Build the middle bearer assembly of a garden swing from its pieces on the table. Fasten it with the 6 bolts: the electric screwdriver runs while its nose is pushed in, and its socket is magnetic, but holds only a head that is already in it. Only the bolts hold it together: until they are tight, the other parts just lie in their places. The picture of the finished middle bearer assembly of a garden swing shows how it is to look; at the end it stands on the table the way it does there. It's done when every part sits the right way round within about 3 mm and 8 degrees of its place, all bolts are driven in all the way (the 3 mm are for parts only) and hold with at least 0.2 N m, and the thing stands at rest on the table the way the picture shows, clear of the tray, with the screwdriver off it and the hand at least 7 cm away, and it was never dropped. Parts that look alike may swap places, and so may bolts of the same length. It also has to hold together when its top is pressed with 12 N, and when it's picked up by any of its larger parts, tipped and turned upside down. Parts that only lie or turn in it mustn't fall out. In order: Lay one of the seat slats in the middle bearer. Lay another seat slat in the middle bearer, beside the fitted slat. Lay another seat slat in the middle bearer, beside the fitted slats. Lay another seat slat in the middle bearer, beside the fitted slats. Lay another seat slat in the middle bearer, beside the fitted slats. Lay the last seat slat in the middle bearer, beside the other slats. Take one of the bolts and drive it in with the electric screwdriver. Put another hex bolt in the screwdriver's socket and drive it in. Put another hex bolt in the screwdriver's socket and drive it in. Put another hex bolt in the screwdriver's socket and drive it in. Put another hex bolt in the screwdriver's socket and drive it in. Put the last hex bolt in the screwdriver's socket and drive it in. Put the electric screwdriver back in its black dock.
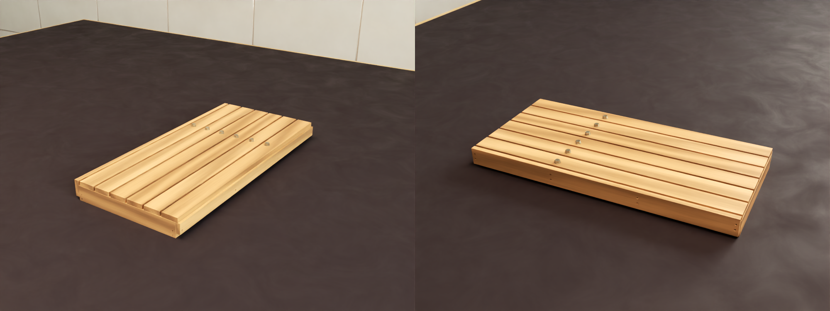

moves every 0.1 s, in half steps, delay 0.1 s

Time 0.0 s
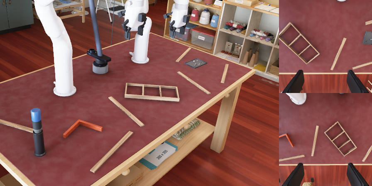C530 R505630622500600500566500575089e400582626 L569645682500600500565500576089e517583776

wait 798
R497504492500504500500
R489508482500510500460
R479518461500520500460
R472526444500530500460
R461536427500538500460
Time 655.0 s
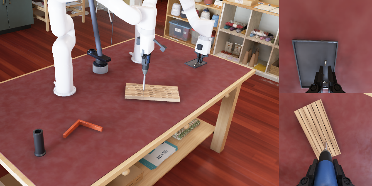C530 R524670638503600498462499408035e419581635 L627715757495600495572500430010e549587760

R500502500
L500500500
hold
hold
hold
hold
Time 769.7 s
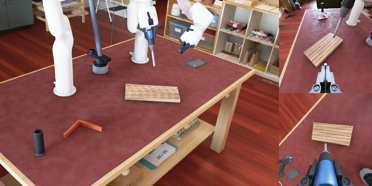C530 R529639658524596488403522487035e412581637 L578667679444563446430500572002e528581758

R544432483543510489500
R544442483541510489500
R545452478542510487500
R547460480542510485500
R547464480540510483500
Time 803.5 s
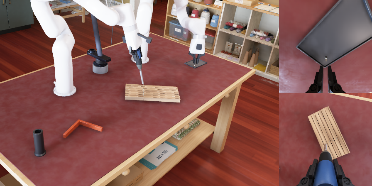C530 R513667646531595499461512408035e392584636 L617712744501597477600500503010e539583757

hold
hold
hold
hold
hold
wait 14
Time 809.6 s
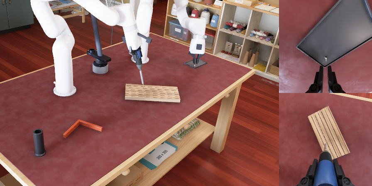C530 R513667646531595499461512408035e392584636 L617712744501597477600500503010e539583757

hold
hold
hold
hold
hold
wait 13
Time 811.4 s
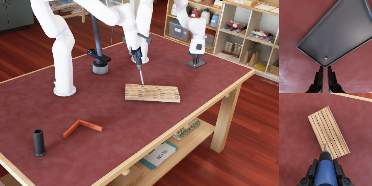C530 R513667646531595499461512408035e392584636 L617712744501597477600500503010e539583757

hold
hold
hold
hold
hold
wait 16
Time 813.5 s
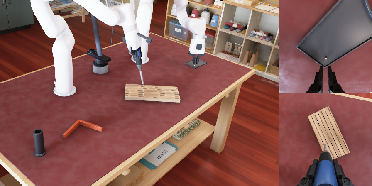C530 R513667646531595499461512408035e392584636 L617712744501597477600500503010e539583757

hold
hold
hold
hold
hold
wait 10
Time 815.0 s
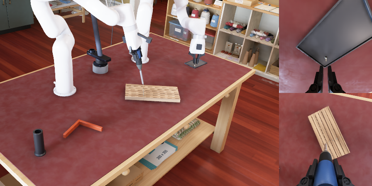C530 R513667646531595499461512408035e392584636 L617712744501597477600500503010e539583757

hold
hold
hold
hold
hold
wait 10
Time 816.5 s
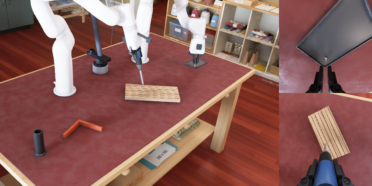C530 R513667646531595499461512408035e392584636 L617712744501597477600500503010e539583757

hold
hold
hold
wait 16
L500500500500500500497
R500504500 L500508500
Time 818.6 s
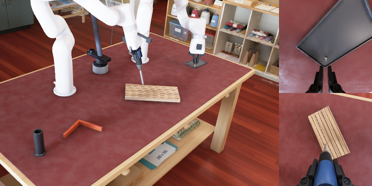C530 R513667646531595499461512408035e392584636 L617712744501597477600500503010e539583757

R502512498 L502518500500498500500
R501516496 L500524500
R502512498 L502522500
R502510500 L501516504
R500510502 L499508508
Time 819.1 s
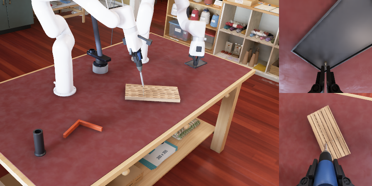C530 R514670646531595499461512408035e394583636 L617717744501597477600500504004e543584757

R498506502 L500500514
R496502501 L501502516
R494502501498500500500 L501500518
L499500516
R506496501499500506500 L498500511
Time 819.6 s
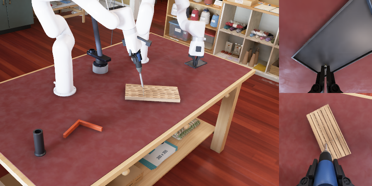C530 R513672646532595498462511408035e394583636 L618717748501597477600500504004e544585758

R522494500499502516500 L497502505500500500506
R535492500498502523500 L500500500504500501500
R536494500498500525500 L502496500508500501500
R538496500498500525500 L504492497514500500500
R539498502498500525500 L502490500520500501500
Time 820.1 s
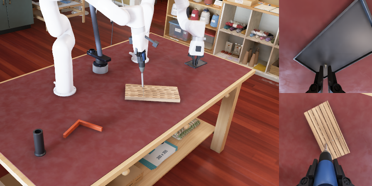C530 R520670647517599498460505408035e406581636 L617717749501598481600500504010e543584758

R529500503499500516500 L502490498522500500500
R512500502499500508500 L500492500518500501500
L498496500510500500500
hold
L500500500
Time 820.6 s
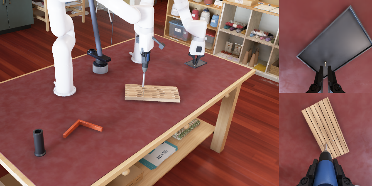C530 R524671647507600497460500408035e418581636 L618715748501600495600500504010e541584756

hold
hold
hold
hold
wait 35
R500502500 L500506498
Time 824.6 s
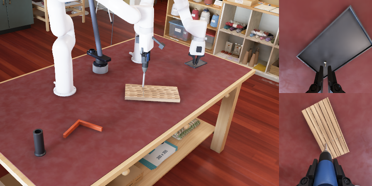C530 R524671647507600497460500408035e418581636 L617715748501600495600500504010e541584756

R502506502 L501512494
R500510502 L499516494500500502500
R500508502 L502512498
R498512500 L500508500
R498514500 L500506500
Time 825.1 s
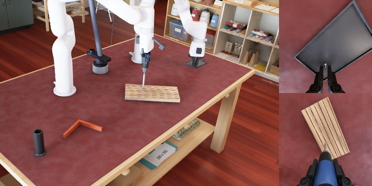C530 R525672647507600497460499409035e419581636 L617718748500600495600500504010e544585756

hold
R498512500 L498506500
hold
hold
L498504500500500500491
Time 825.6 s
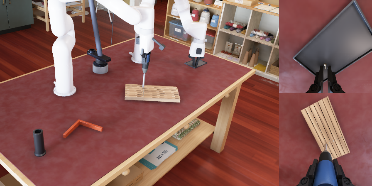C530 R525672647506600496460499409035e420581636 L618718748500600494600500504009e544585756

hold
R498510498
hold
hold
hold
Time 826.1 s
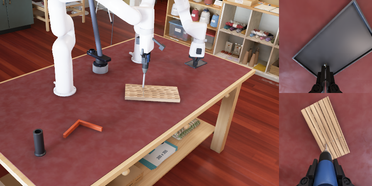C530 R525672647506600496460499408035e420581636 L618718748501600494600499504002e544585756

hold
hold
hold
R498510500
hold
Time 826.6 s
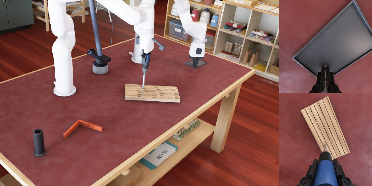C530 R525673647506600497460500408035e420581636 L618718748501600495600500504002e544585756

R498512500
hold
hold
L498504500
hold
